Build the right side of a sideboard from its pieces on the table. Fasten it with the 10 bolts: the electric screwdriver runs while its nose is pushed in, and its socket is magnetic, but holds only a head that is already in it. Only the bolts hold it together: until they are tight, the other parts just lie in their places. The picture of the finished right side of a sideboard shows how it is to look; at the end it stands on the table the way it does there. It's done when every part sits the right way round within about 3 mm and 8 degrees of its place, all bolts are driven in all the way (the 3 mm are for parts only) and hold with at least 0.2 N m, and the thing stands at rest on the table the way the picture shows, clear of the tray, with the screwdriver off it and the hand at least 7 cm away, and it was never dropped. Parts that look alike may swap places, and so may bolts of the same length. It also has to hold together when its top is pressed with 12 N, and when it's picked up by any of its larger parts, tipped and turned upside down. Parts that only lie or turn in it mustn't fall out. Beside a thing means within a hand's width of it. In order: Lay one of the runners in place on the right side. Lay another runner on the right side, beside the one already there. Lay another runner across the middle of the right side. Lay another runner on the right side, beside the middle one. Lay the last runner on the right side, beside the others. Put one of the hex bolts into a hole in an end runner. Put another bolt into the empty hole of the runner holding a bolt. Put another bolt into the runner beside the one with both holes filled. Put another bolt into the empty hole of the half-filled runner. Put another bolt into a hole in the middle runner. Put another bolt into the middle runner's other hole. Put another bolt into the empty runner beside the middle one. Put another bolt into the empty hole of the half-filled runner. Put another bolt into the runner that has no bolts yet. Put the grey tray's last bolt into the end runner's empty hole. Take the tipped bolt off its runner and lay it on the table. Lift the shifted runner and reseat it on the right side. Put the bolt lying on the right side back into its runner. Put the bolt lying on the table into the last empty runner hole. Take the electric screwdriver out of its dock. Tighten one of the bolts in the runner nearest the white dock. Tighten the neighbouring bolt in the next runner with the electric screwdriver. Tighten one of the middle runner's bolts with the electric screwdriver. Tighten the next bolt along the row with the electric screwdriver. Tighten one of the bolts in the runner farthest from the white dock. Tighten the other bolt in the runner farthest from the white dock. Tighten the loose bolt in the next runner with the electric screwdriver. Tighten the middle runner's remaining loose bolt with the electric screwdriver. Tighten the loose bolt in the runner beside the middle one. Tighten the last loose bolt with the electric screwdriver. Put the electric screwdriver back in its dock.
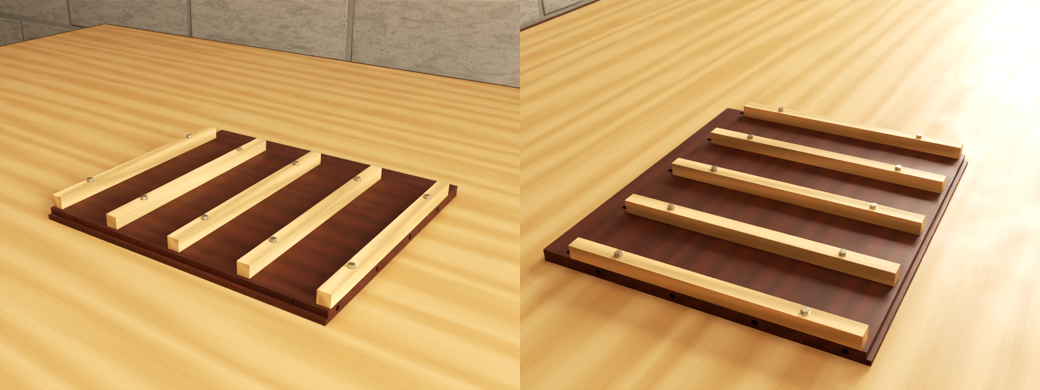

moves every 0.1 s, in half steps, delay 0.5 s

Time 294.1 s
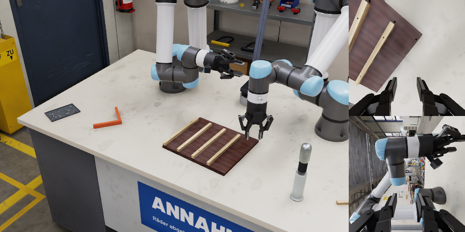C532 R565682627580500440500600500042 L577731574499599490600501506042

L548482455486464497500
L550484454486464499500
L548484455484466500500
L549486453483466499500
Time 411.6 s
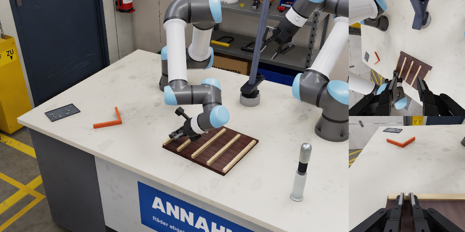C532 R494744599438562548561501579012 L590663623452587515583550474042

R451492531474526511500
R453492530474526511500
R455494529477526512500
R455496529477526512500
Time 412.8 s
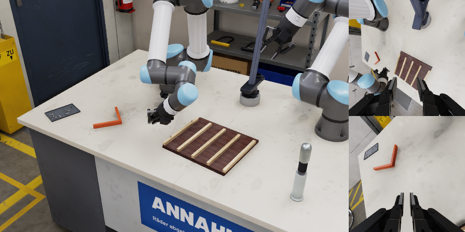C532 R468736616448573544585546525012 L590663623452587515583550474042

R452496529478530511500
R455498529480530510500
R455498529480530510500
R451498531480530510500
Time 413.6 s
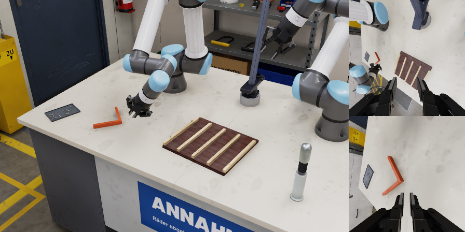C532 R447736629455580541576558470012 L590663623452587515583550474042

R453500530482532509500
R452500529483532510500
R452500529485532509500
R451500531484532507500
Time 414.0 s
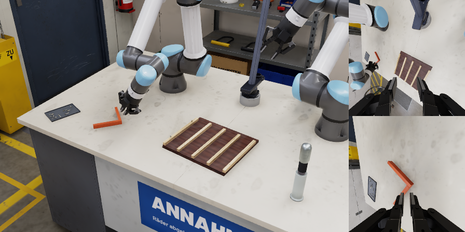C532 R436736636459583538562556445012 L590663623452587515583550474042

R453500530484532507500
R454502532484534507500
R452502533484534507500
R454502532485532506500
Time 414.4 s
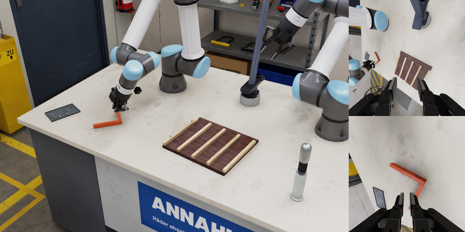C532 R425736642463585537542551425012 L590663623452587515583550474042

R453502530486532508500
R452502533486534508500
R454502532485534506500
R455504529485534506500
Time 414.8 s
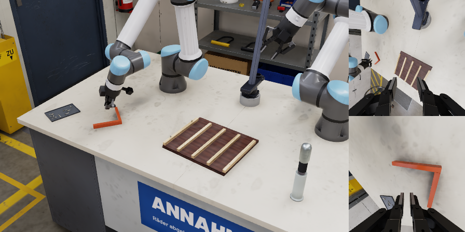C532 R415736649468588535518542411012 L590663623452587515583550474042

R453506530487536505500
R452506529487536505500
R450506530488534507500
R450506530488534507500
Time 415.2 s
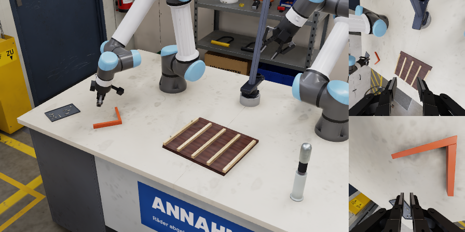C532 R404737656472590532493532405012 L590663623452587515583550474042

R448506531489536504500
R450506530489536504500
R450508530489536504500
R453510530490534506500
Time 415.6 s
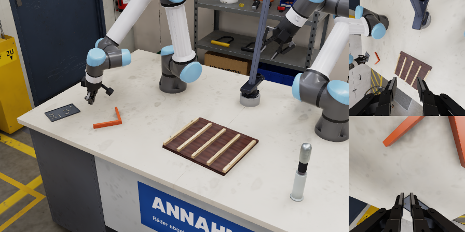C532 R394738663477592530466521408012 L590663623452587515583550474042

R453512530491534505500
R452508529491536505500
R453510530490536503500
R453510530490534503500
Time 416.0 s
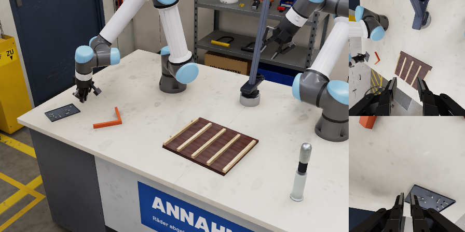C532 R383739669481594527442512420012 L590663623452587515583550474042

R463510527492530502500
R472506519495522503500
R485504509497512502500
R493502504
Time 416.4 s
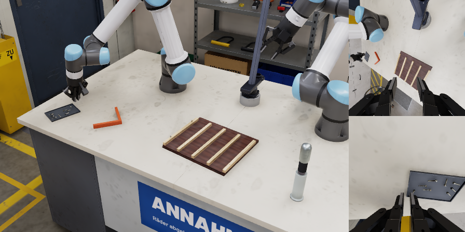C532 R372741676485596525422504438012 L590663623452587515583550474042

hold
hold
hold
hold
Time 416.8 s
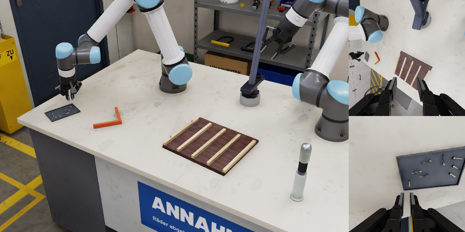C532 R365743681489597523411500454012 L590663623452587515583550474042

hold
hold
hold
hold
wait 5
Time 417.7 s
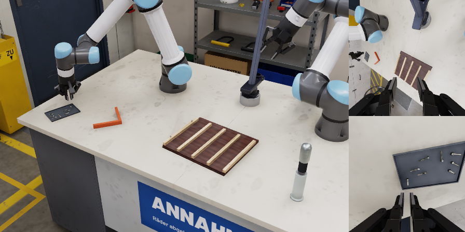C532 R364744681488597523411500455012 L590663623452587515583550474042

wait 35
R501502497504500502500
R501504495508498505500
R503510493513498506500
R504516491521496511500
R505522488524494513500
R503520486527494514500
R504520491522496510500
R503518493514498508500
R502514496508500505500
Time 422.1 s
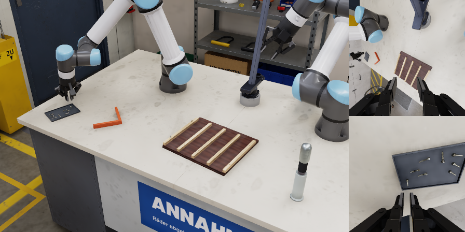C532 R365745680484594530411500454012 L590663623452587515583550474042

R501512497
R499508498
R500506500
R500504500
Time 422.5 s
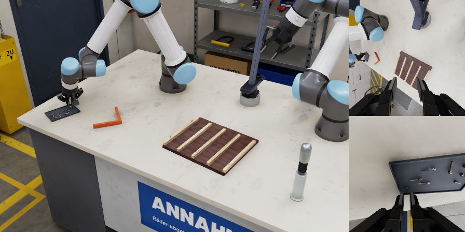C532 R365749678475586544413500451012 L590663623452587515583550474042

hold
R500504500500498500494
R500504500500498500494
R501504502500500500500
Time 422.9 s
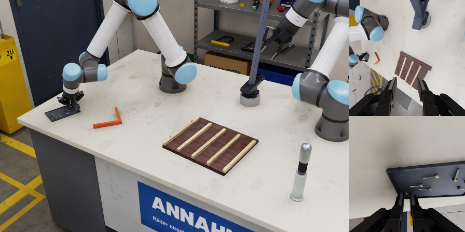C532 R366752677474585546413500451012 L590663623452587515583550474042

hold
hold
hold
hold
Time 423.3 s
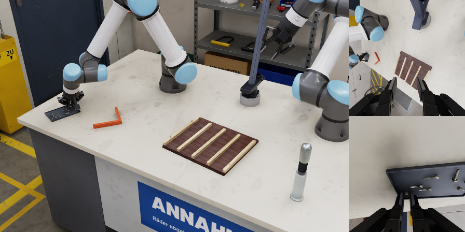C532 R365752677473585546413500450006 L590663623452587515583550474042

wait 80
R500500500
R503492501
R510480497496500498500
R527466484491498493500
R546458468487496489500
R563458453484496484500
R574466444479496480500
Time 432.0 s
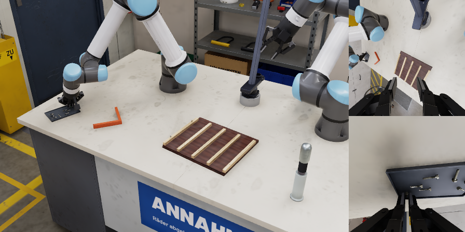C532 R366751677474585546413500450006 L590663623452587515583550474042

R581472440476494479500
R584478441476494479500
R586482442476494479500
R590484440475496478500
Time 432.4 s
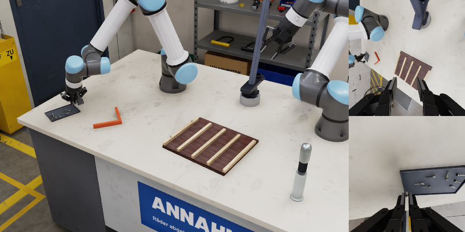C532 R375743671479590538414502448006 L590663623452587515583550474042

R592488436475494478500
R591492434476494479500
R590496437478494478500
R590498440478494478500
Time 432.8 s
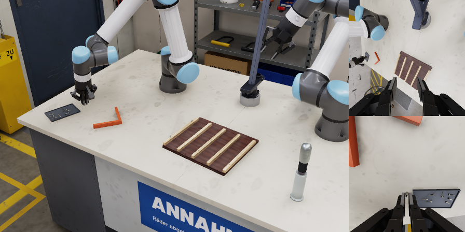C532 R393738658491597521417504444006 L590663623452587515583550474042

R592502440476494479500
R590504440477496481500
R589506438477496481500
R588504436477494481500
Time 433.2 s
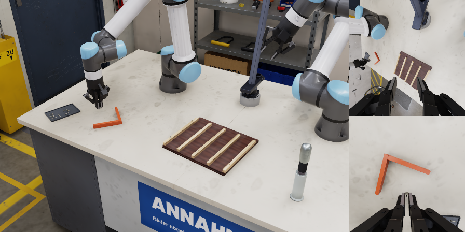C532 R412736645505600504421506439006 L590663623452587515583550474042

R589504435476494479500
R588504436476494479500
R588502436477494481500
R588504436479494480500
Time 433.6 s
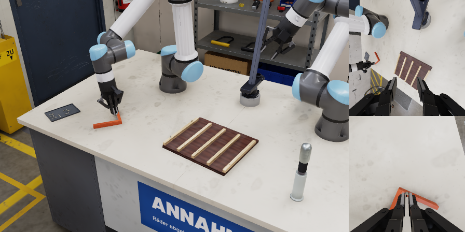C532 R432737631518598489424507435006 L590663623452587515583550474042

R587506434477494481500
R585508435477494481500
R585506440477494481500
R585506443477494481500
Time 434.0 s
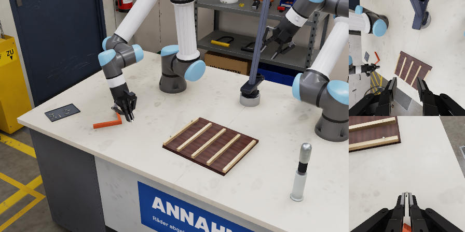C532 R451737618532592475428506431006 L590663623452587515583550474042

R588504441477494481500
R588504441477494481500
R586506442478494483500
R577510450481494483500
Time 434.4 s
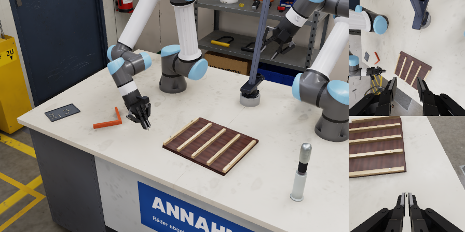C532 R470739604545582464432504427006 L590663623452587515583550474042

R560516469486496488500
R540520485490498492500
R521518497
R508514502
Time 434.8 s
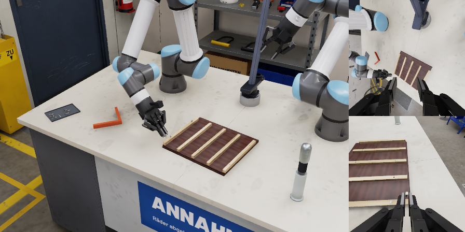C532 R488740591556569455436501423006 L590663623452587515583550474042

R502506503
hold
R500502500
hold
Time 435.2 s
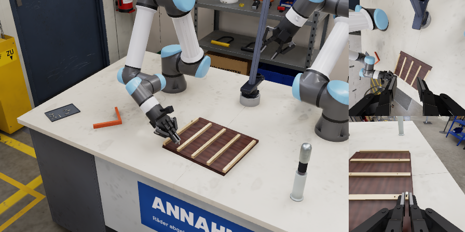C532 R498743587561563452438500421006 L590663623452587515583550474042

hold
hold
hold
hold
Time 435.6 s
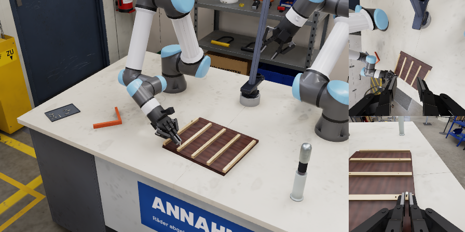C532 R498744587561562451438500422006 L590663623452587515583550474042

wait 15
R502498503
R507498508
R512500512
R514502515
R514502515
R513502513
R509502511
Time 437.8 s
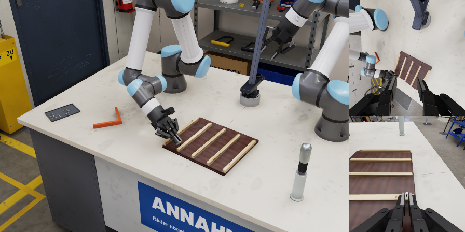C532 R499744588561562451438500422006 L590663623452587515583550474042

R505504509
R502504503
R502504499
R500504500
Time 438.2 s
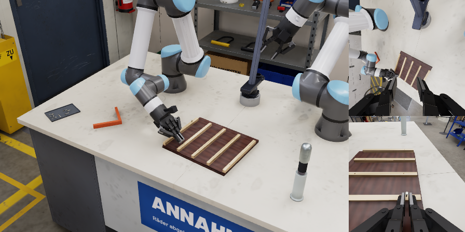C532 R502744591561562451438500422006 L590663623452587515583550474042

R500506500
R500506500
R500506500
hold
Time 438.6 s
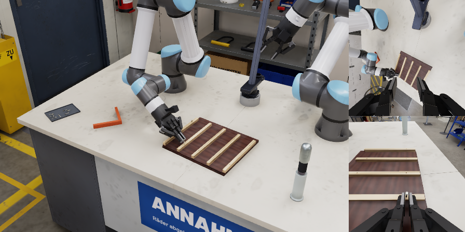C532 R503745592561562451438500422006 L590663623452587515583550474042

hold
hold
hold
hold
